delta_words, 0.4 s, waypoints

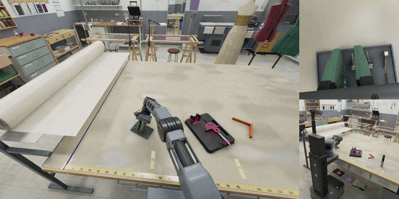R -65 689 510, -34 71 -61, -88 0 48, 18. Base. Camera 1502, 0 64 77, 100 0 0

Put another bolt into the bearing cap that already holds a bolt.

R down 27 away 4 cw 2 B500500500
